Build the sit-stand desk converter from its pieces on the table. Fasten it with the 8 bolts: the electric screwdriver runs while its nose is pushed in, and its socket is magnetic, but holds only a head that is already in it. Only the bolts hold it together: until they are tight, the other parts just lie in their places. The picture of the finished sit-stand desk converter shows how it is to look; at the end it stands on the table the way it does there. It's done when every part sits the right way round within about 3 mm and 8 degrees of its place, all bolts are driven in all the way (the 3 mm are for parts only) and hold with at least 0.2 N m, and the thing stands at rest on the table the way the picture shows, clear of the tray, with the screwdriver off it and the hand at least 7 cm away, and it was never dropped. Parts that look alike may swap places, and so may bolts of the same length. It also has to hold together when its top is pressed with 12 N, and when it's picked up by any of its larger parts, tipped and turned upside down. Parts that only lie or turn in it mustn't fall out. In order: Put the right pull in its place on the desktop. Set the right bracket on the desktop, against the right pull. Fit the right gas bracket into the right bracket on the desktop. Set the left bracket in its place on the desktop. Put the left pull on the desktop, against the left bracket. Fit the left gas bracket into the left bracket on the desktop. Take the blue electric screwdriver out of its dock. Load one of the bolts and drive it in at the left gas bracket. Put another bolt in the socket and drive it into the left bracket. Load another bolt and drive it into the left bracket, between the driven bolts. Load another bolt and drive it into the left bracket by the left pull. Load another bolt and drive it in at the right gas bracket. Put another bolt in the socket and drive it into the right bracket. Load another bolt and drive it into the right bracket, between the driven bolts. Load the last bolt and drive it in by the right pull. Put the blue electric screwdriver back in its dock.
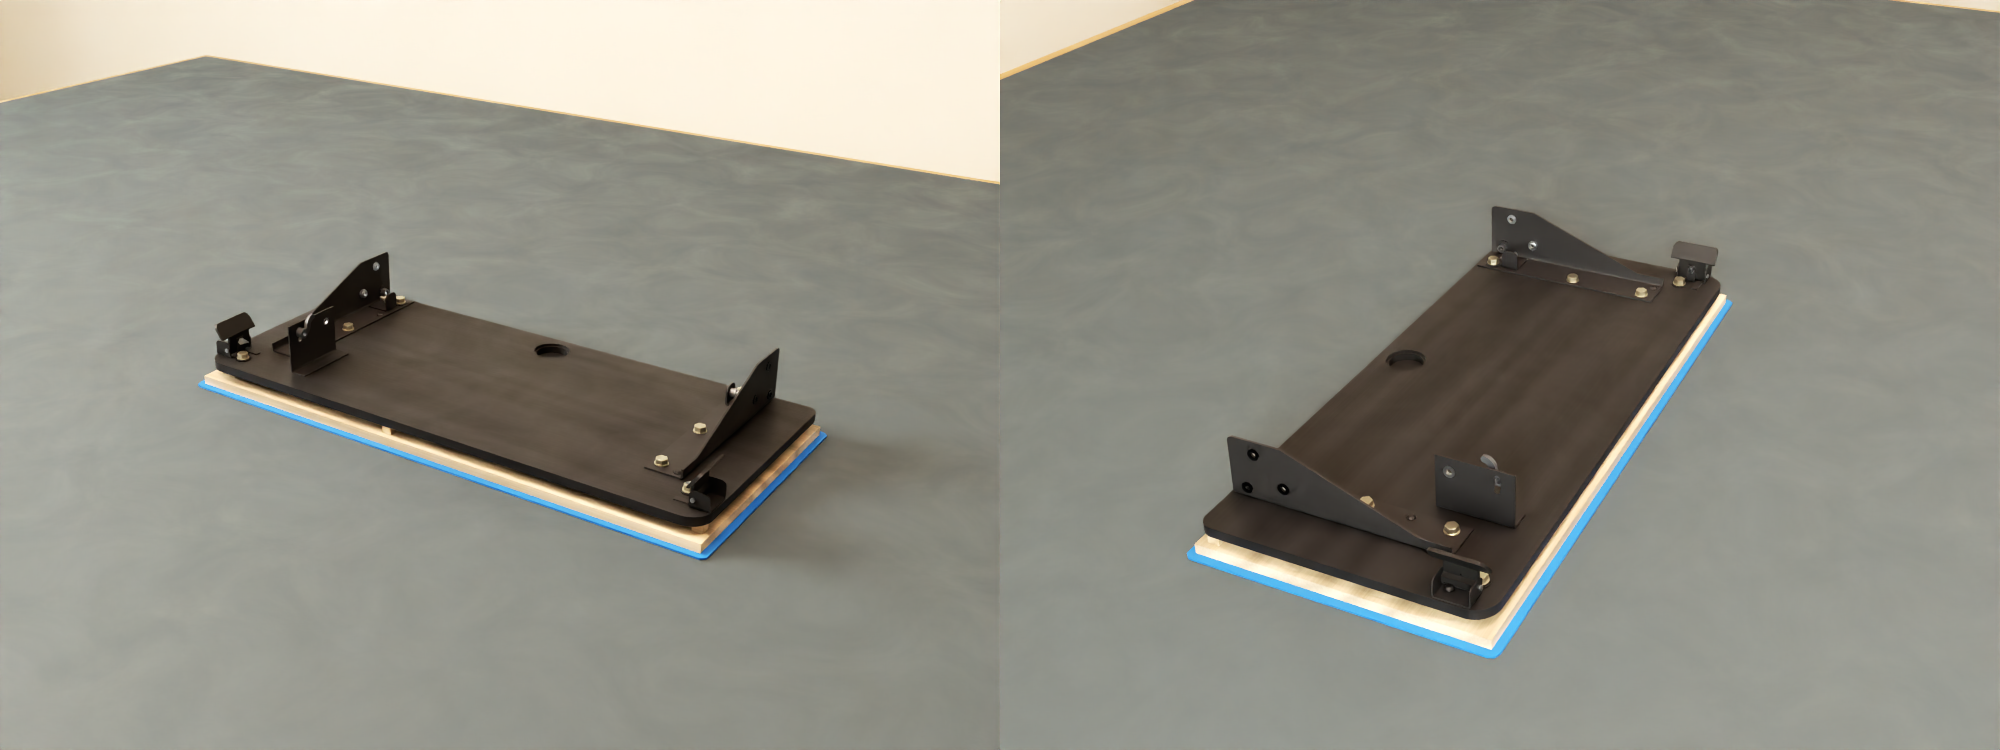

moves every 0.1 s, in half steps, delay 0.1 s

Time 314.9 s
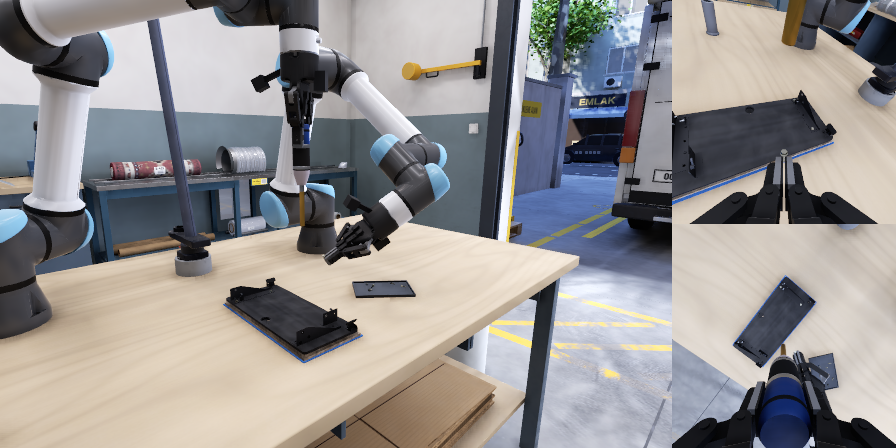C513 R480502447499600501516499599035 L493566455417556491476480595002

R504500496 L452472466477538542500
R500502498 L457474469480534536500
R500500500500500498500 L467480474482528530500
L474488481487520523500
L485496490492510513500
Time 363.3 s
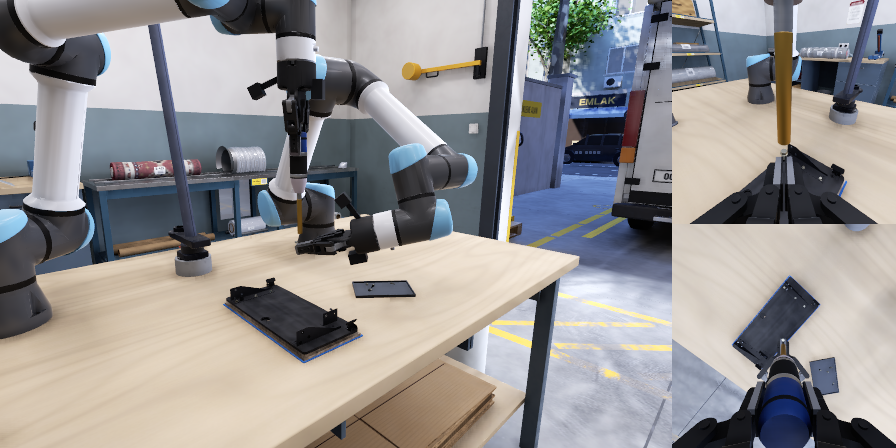C513 R478507446499600501514499599035 L480558446404525513513500599001

R490512503
R494510499
R498504500
R500500500
hold
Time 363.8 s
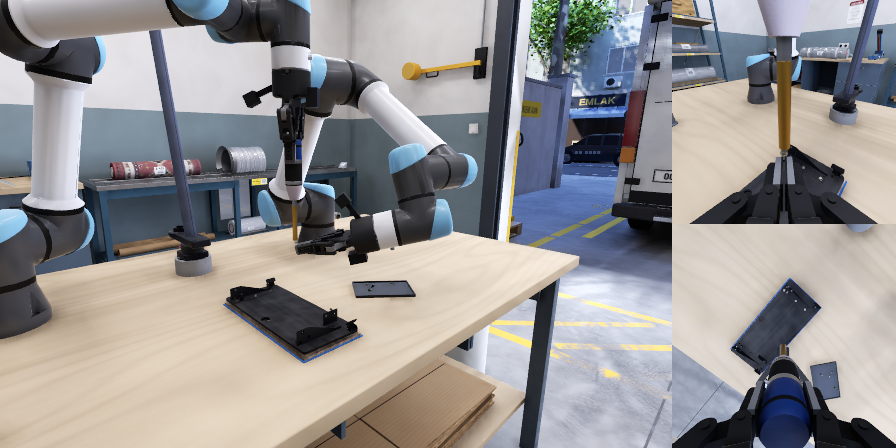C513 R476510447499600501514499599035 L480558446404525513513500599002

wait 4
R500500500
hold
R500502500
hold
R500502500
R500502498500502500500
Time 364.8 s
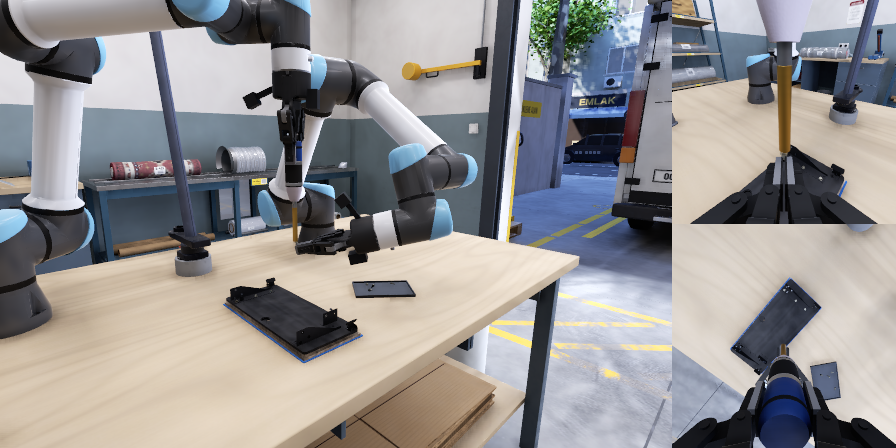C513 R476511447499600501514499599035 L480558446404525513513500599002

R500502498500516500500
R502500498500532500500
R502500500500538500500
R502500500500538500500
R500500500500538500500
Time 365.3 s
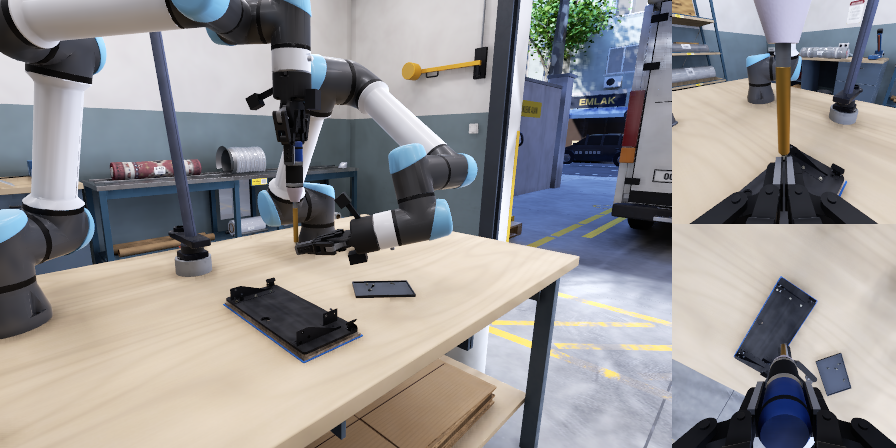C513 R476511446500600502533499595035 L480558446404525513513500599002

R502498500500538500500
R502500500500538500500
R502500502500538500500
R500500504498538498500
R500500504500538498500
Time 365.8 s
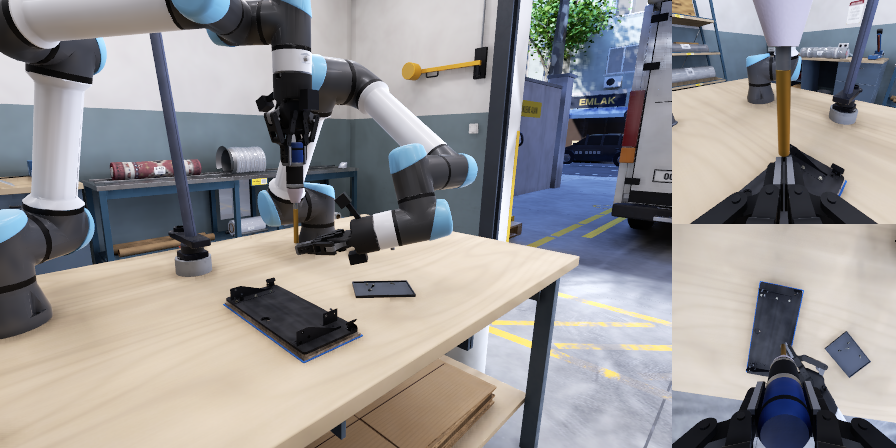C513 R477512447500600502564499576035 L480558446404525513514500599001

R500500502500538500500
R500500500502538500500
R500500500502538498500
R500500500500538498500
R500500500500538500500
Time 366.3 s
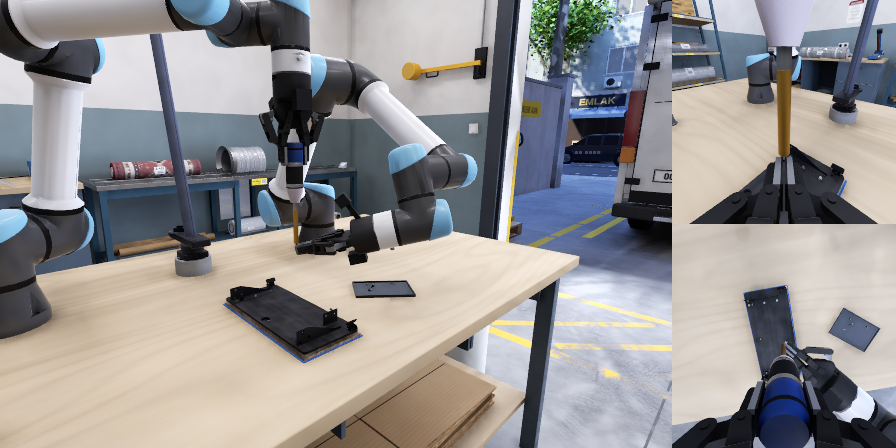C513 R476512447501600501587499549035 L480559446404525513514500599001

R500500500500538500500
R500500498502538498500
R500500498500538498500
R500500498500538500500
R500500500500532500500
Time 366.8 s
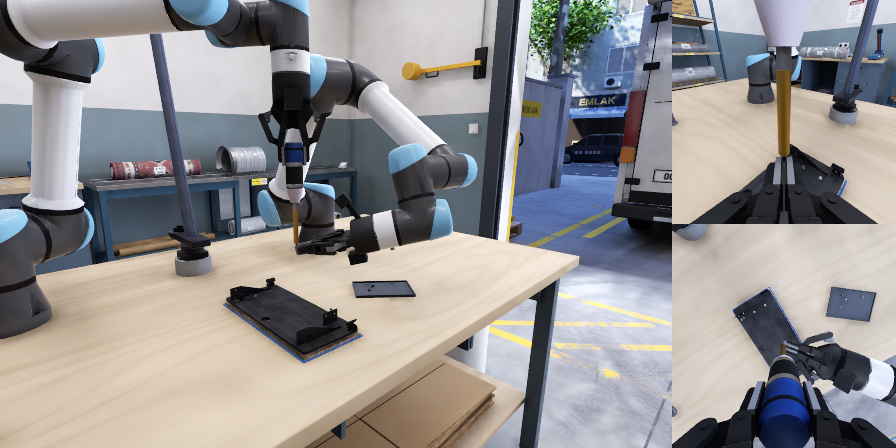C513 R476512447501600501599499514035 L480558446404525513513500599001

R500500500500506500500
R500500500498480500500
R500500500498480500500
hold
R500500500500498500500
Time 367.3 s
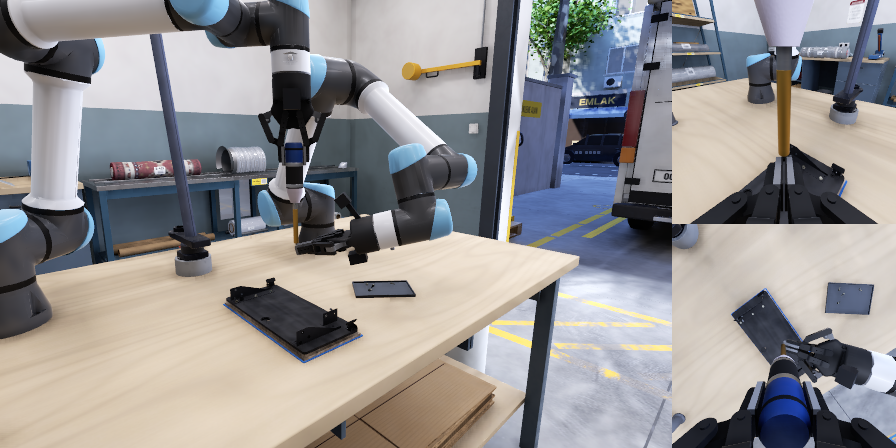C513 R476512447501600501599499511035 L480559446404525513513500599001

hold
hold
L500498500502502502500
L500500500500502502514
L500500500500500500504
hold
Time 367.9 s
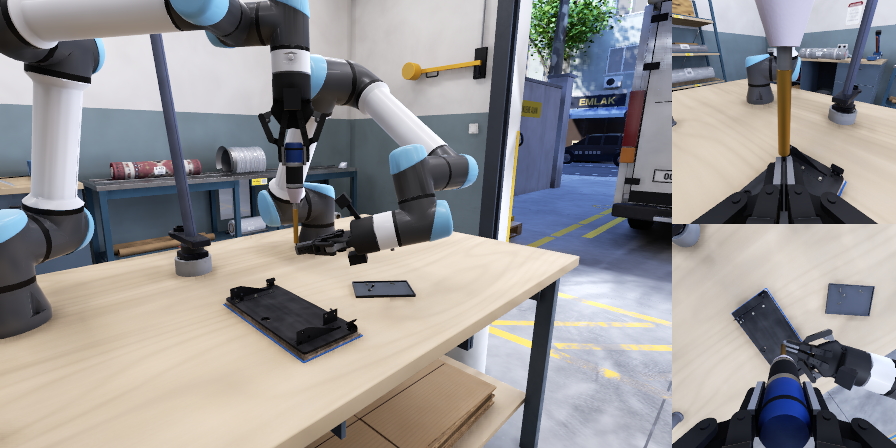C513 R477512447501600501599499511035 L480559446404524514514500599004

hold
hold
R500492500
R500488500
R500480500 L504500500
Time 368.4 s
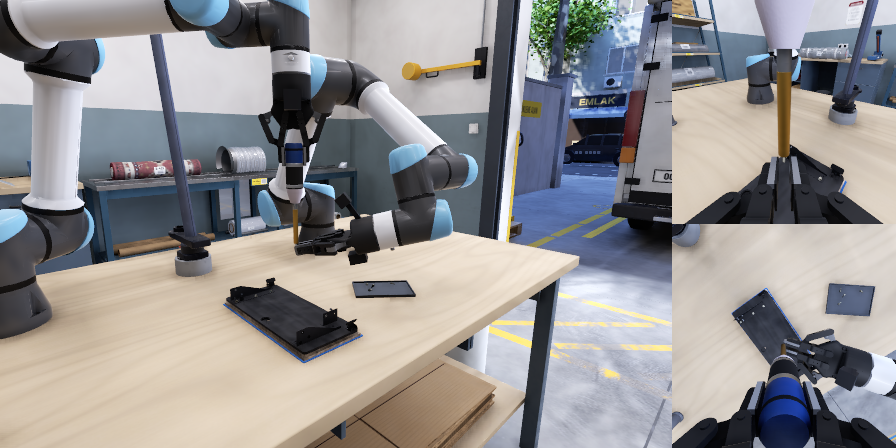C513 R477512447501600501599499511035 L480558446404524513514500599010

R500474500 L508500501
R500474500 L514498500
R500482500 L521494496
R502490500 L521494496
L514498498
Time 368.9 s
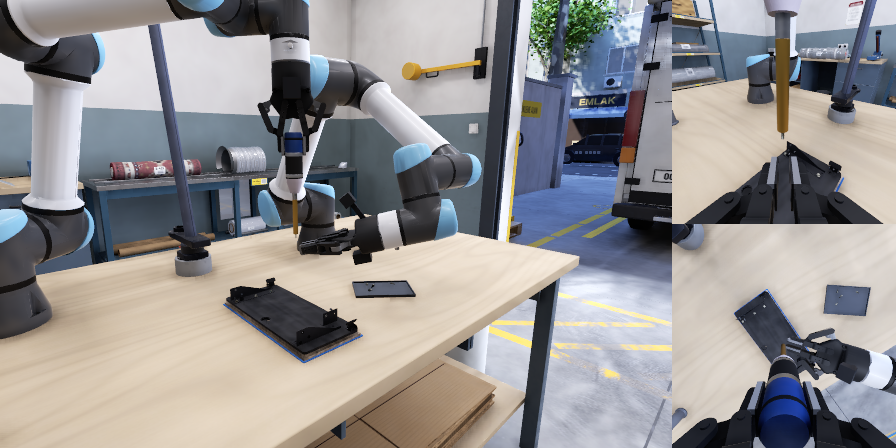C513 R476506447501600501599499511035 L483558446404524513514500599010

hold
hold
L500498500
hold
hold
hold
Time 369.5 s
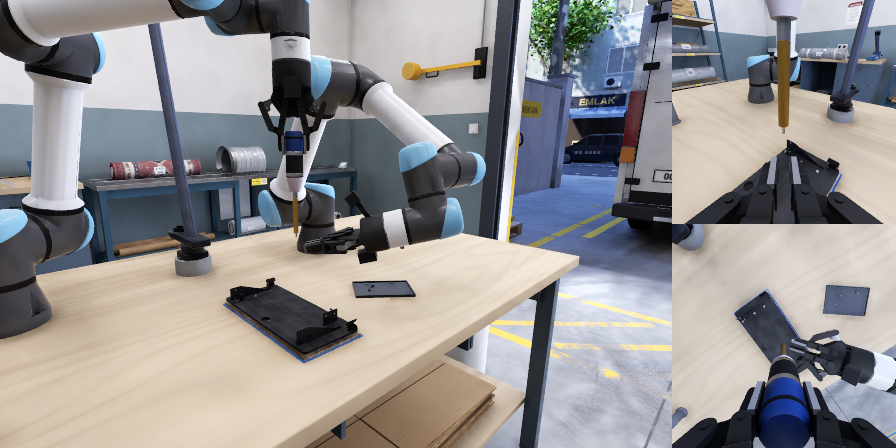C513 R477506447501600501599499511035 L485557446404524513514500599010

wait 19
L500500500500500500505
R498500502 L502502502
R496504504500496500500 L504504504500498496500
R491512511500490498500 L509508511503492488497
R485520520500486498500 L516510518506488481500
R478532534500478500500 L529518524509482471500
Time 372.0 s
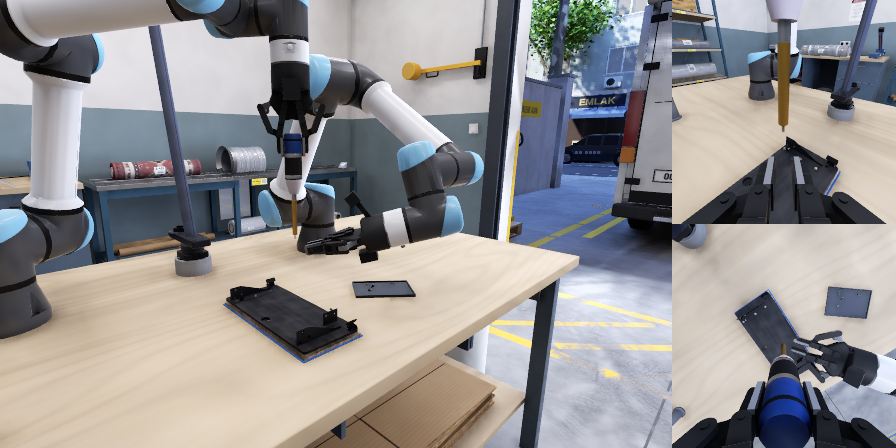C513 R476508448501600501599499515035 L486558447405528511511498599011

R471544541500470500500 L537524531513478459500
R462554550500462500500 L544530539516472452500
R457558555500458500500 L549532548517470446500
R457564557500458500500 L551534548517468442500
R459562556500460500500 L551534546517466442500
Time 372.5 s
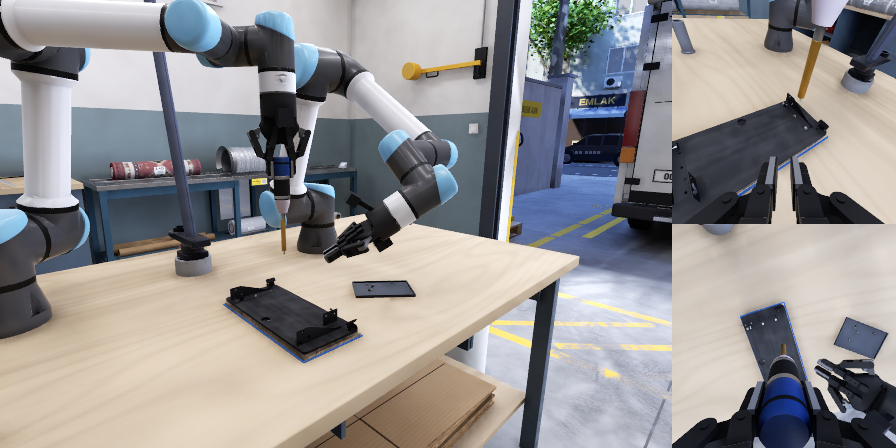C513 R467521460501600501590499544035 L496566456420560498487486598012

R466556548500466500500 L553534545517468442500
R473548541502472500500 L555534545519468440500
R483540526502480500500 L557534547519468442500
R490536517500488502500 L559534549517468442500
R495528509500494500500 L551534544516472448500
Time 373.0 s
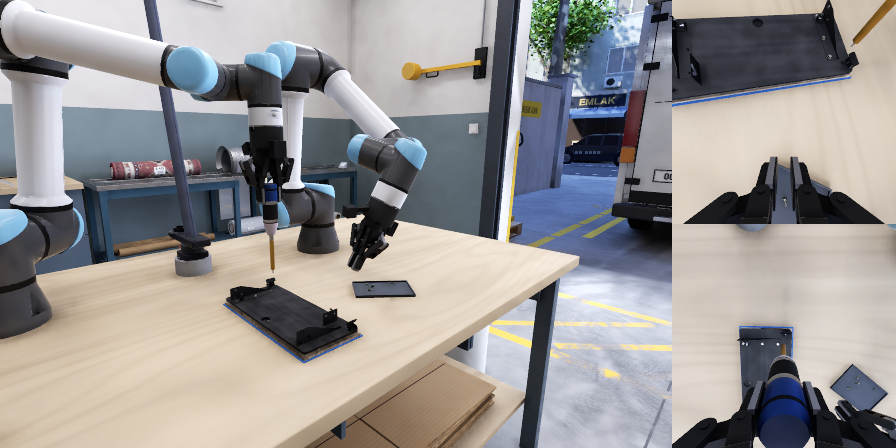C513 R459536472501600502573498568035 L511575469462592493451486586012

R498518504 L538534535513476455496
R500508500 L527532527510482467500
R500504500 L518530518507488477500
L511526511506494485500
L504520504503498492500
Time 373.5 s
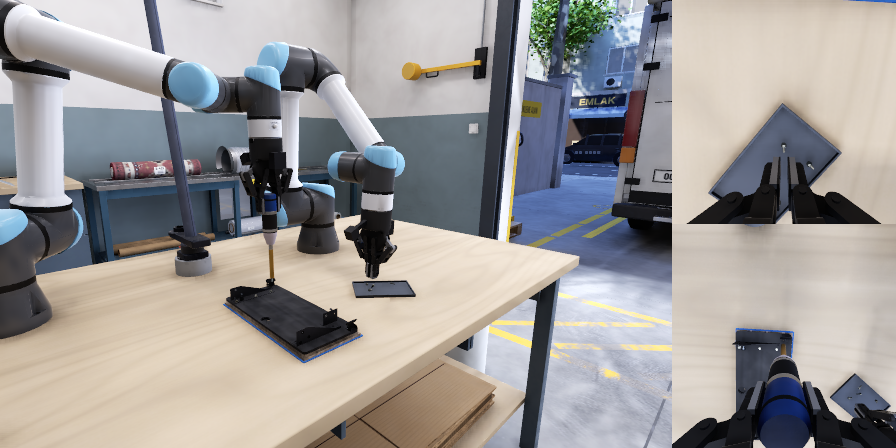C513 R458541473500600502571498570035 L521584477497600499431499573006

L500512502
L500506502
hold
hold
hold
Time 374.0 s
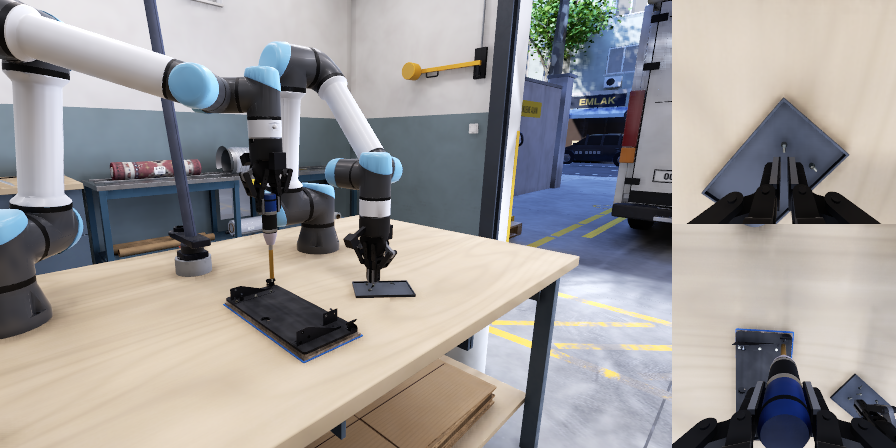C513 R458541473500600502571498570035 L521587478500600500431500572006

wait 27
L500502500500500500506
R498500500
R498502502 L498504500
R498506504 L496508498
R497510506 L495512495
R498512504 L493514493
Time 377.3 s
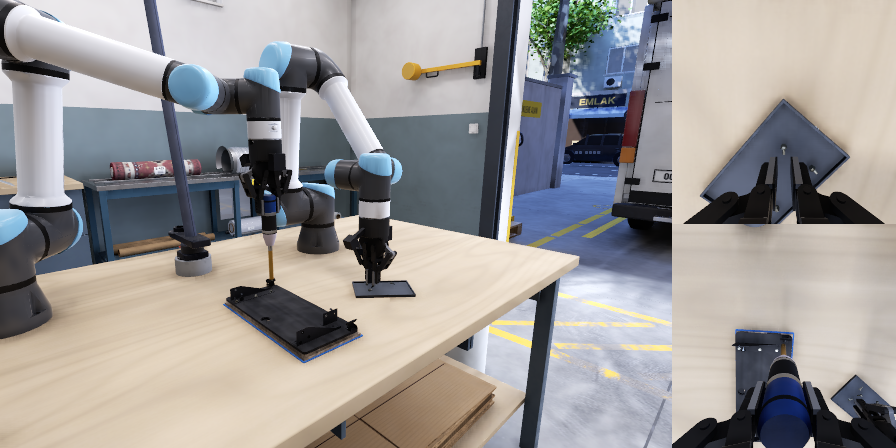C513 R458542473500600502571498570035 L521588478500600500431500572012

R498510502 L493516493
R498506500 L496512496
R500502500 L498508500
L500506500
L500504500
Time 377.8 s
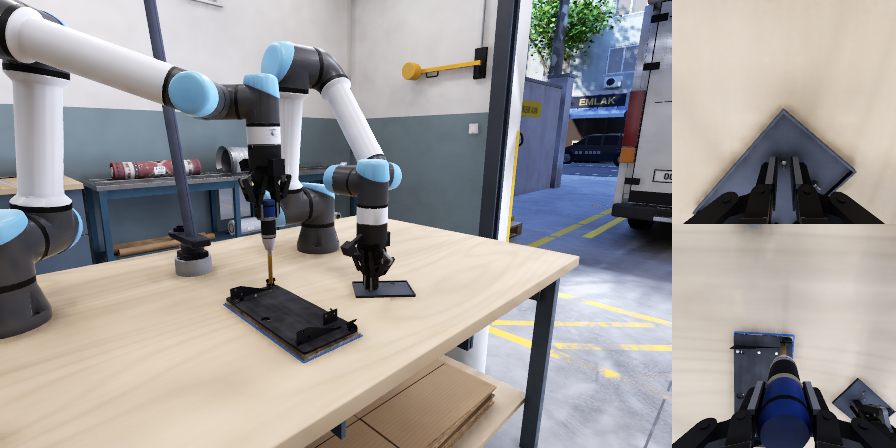C513 R457545474500600502571498570035 L520591477500600500431500572012

hold
L500500500500500500495
hold
hold
hold
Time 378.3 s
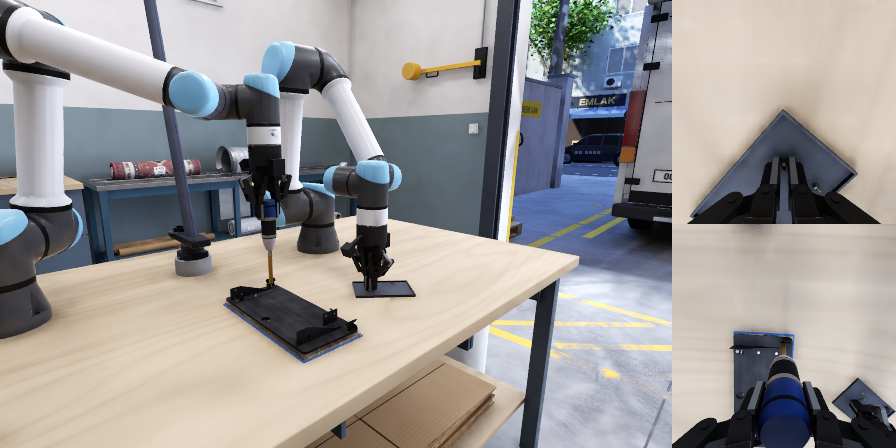C513 R457545474500600502571498570035 L520592477500600500431500572006

hold
L500498500
L502498498
L508498497
L513500493
L513502491
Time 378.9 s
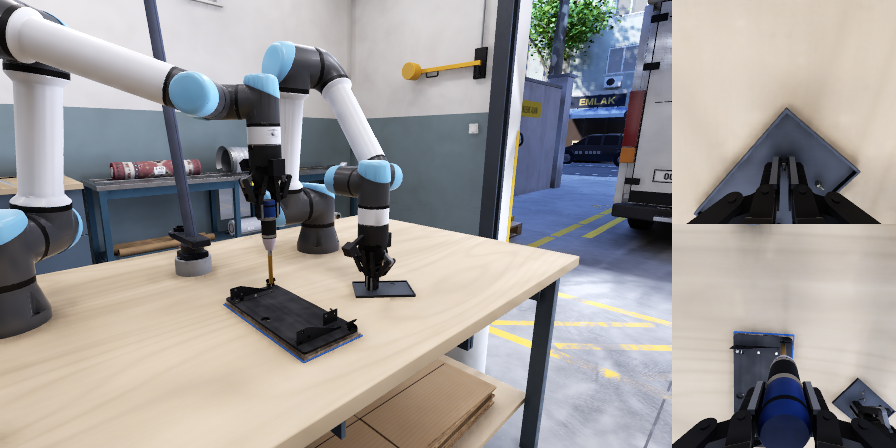C513 R457545474500600502571498570035 L521591476500600500431500572006

L513502493
L511500495
hold
L500502500
hold
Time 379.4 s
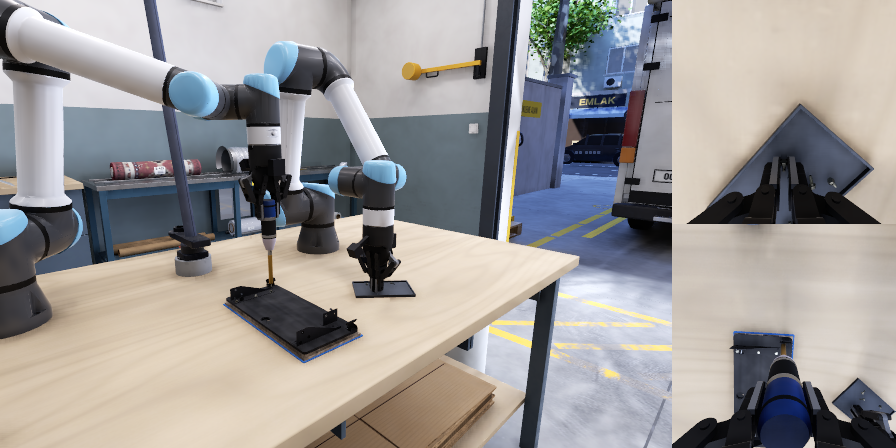C513 R457545474500600502571498570035 L523592475500600500431500572006

hold
hold
hold
L500500500500500500505
hold
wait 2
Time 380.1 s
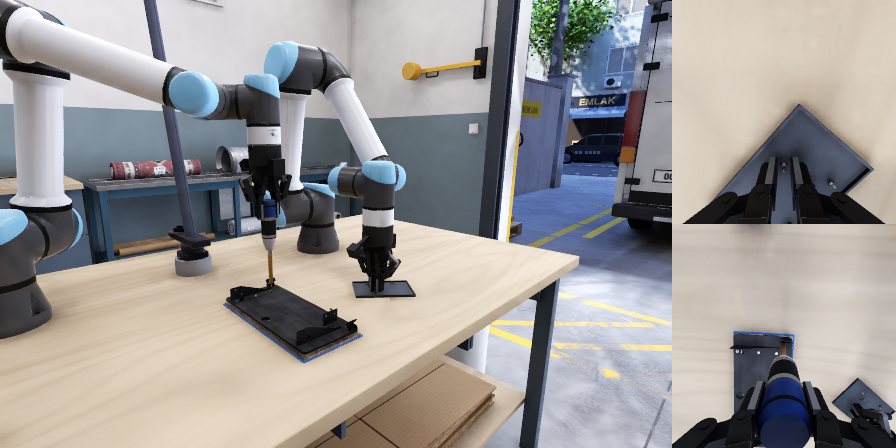C513 R457545474500600502571498570035 L523592475500600500431500572011

hold
L502500500
L502498502
L505496505
L507496507
L507496507
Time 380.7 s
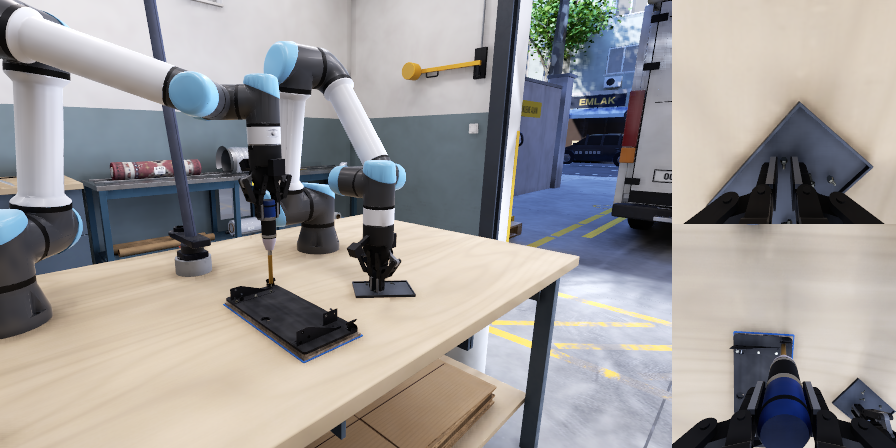C513 R457545474500600502571498570035 L524591476500600500431500572012

L505496505
hold
hold
L500500500500502500496
hold
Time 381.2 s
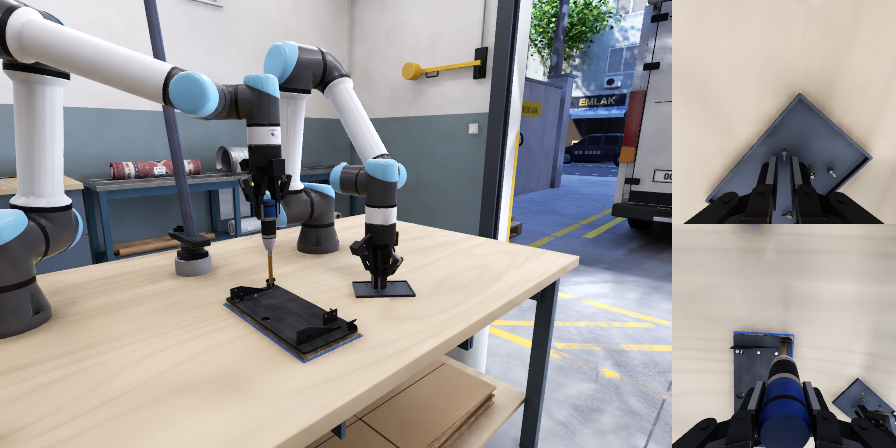C513 R457545474500600502571498570035 L525591477500600500431500572012

hold
hold
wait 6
R500498502
R500500502 L500498502
hold
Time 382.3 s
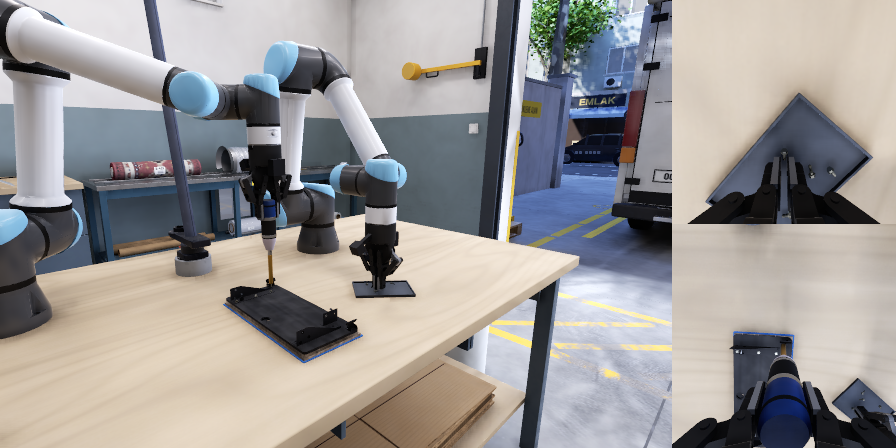C513 R457545474500600502571498570035 L525591477500600500431500573005

hold
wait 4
R500500500
hold
R500502500
R502502500
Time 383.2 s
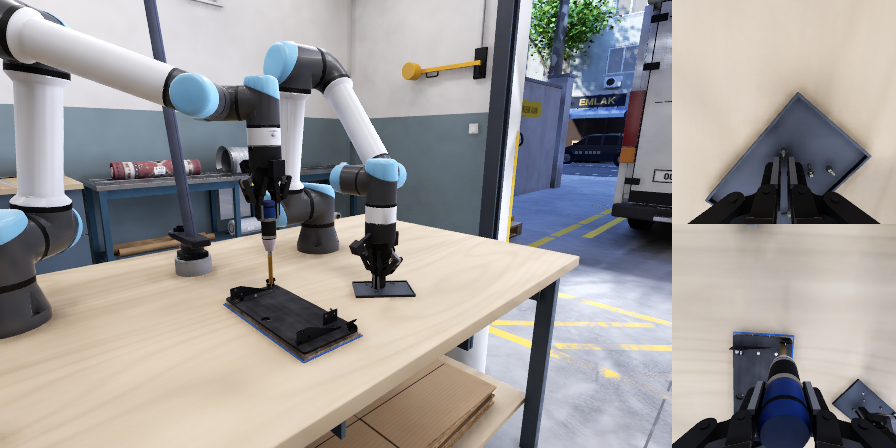C513 R457546474500600502571498570035 L525591477500600500431500573005

R500502500
R500502500
R500502500
R500502500
R500502500
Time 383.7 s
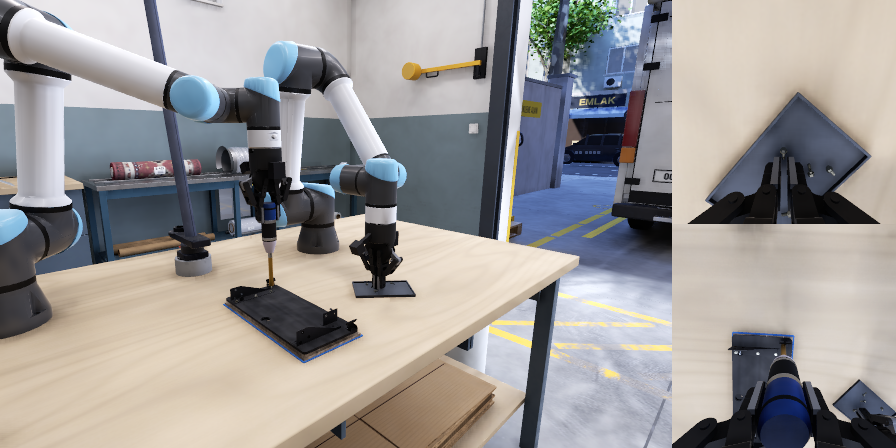C513 R457547474500600502571498570035 L525591477500600500431500573005

R500502500
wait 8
R500504500
hold
R500506500
hold
hold
R500506500
hold
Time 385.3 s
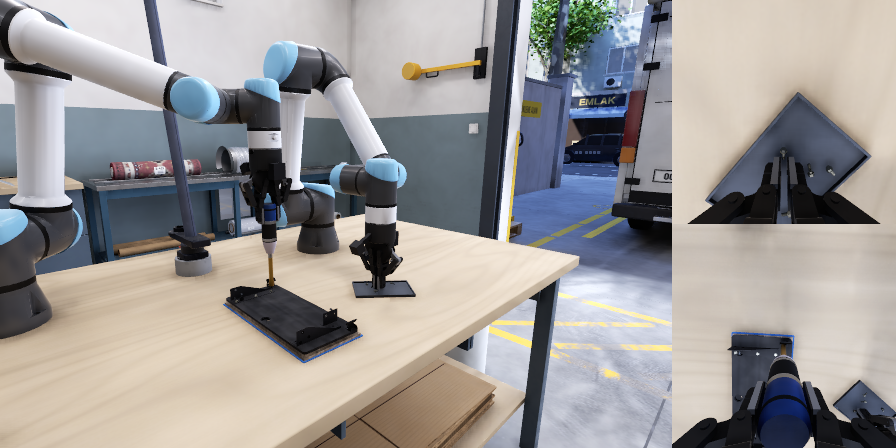C513 R458547474500600502571498570035 L525591477500600500431500573005

hold
R498506500
R498506502500500502500
R498506502
hold
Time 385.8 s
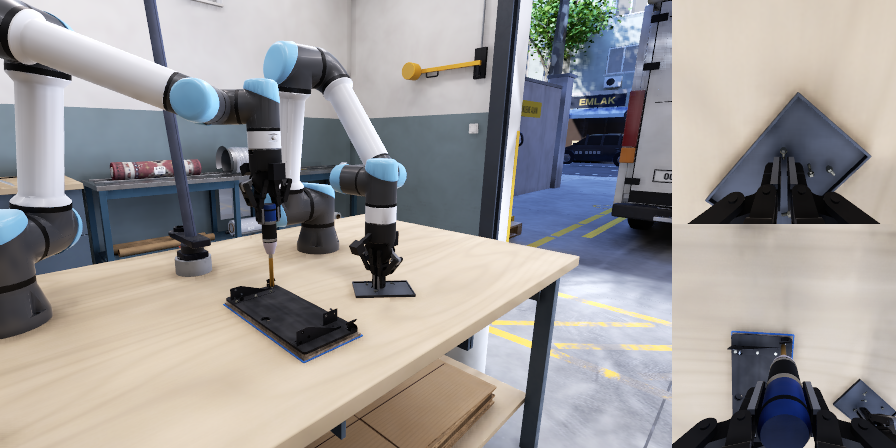C513 R458547474501600501571499570035 L525591477500600500431500573005

R500506500
hold
hold
hold
R500506500 L500502500
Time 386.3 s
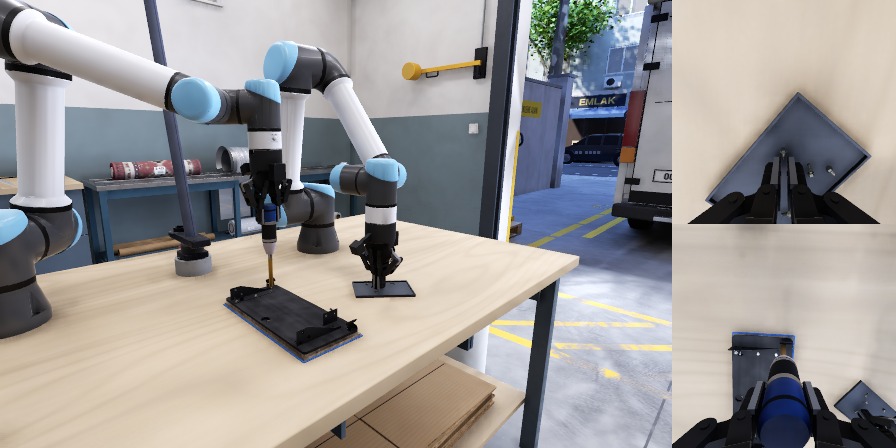C513 R457548474500600501571499570035 L525591477500600500431500573005

hold
L500502500
L500502500
L500504500
R500506500
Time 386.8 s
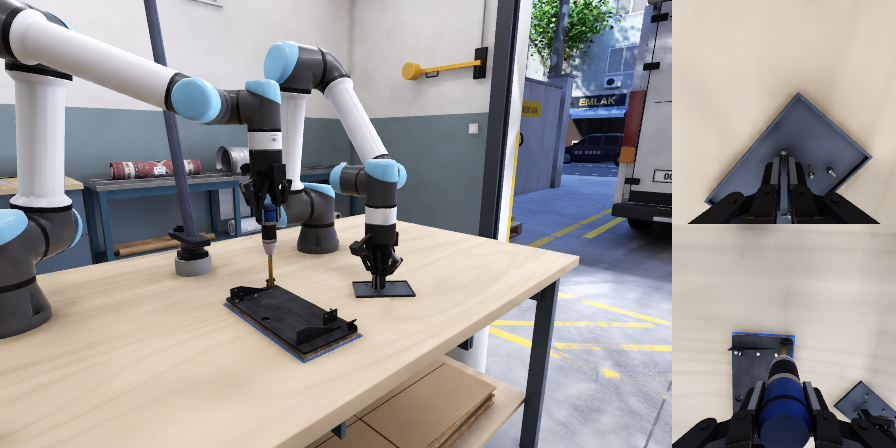C513 R458548474500600501571499570035 L525591477500600500431500573005

L500502500
L500502500
hold
R500506500 L500502500
L500502500
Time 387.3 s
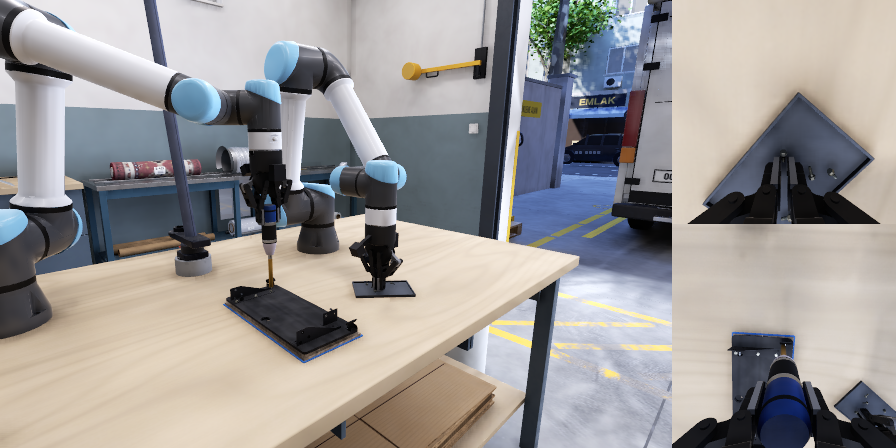C513 R458548474500600501571499570035 L525592477500600500431500573005

L500504500
hold
R500506502
hold
hold
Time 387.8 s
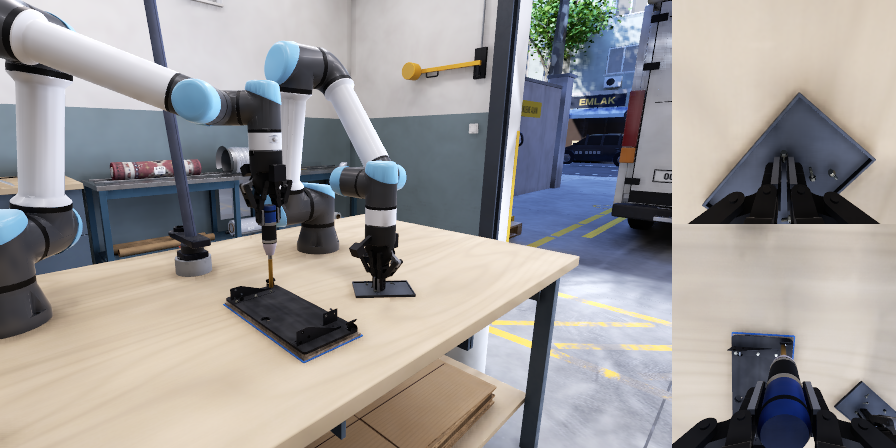C513 R458548474500600501571499570035 L525592477500600500431500573004

hold
R500506500
hold
L500500502
hold
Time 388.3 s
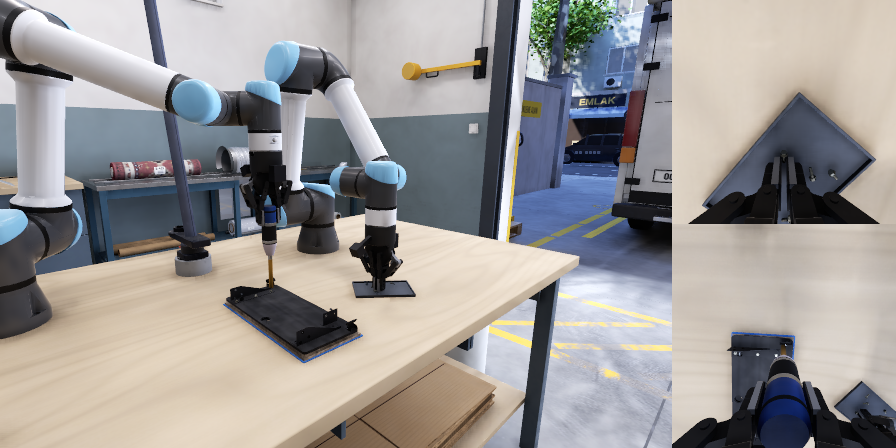C513 R458548474500600501571499570035 L525592477500600500431500573004

R500506500 L500498500
hold
hold
hold
hold
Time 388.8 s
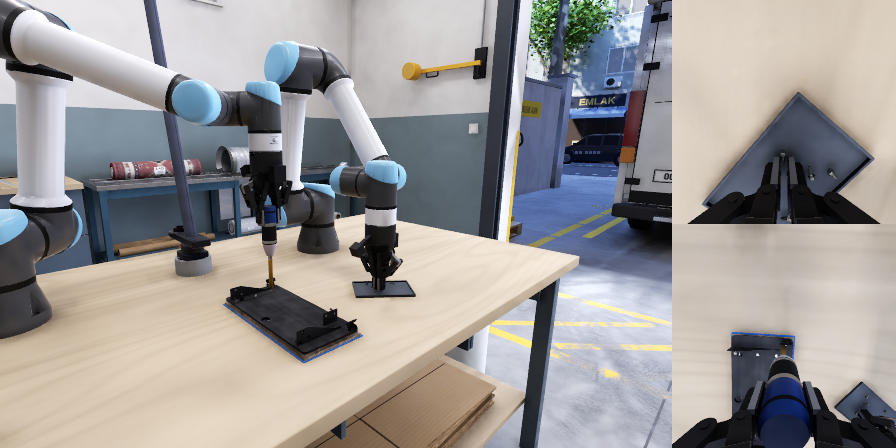C513 R458549474500600501571499570035 L525592477500600500431500573005

R498506500
hold
R500506500
hold
hold
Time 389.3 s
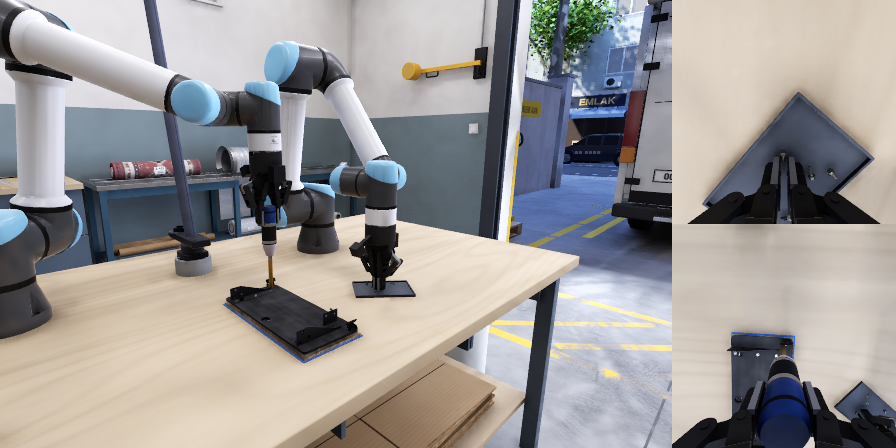C513 R457549474500600501571499570035 L525592477500600500431500573005

hold
L500502500
hold
L500504500
hold
hold
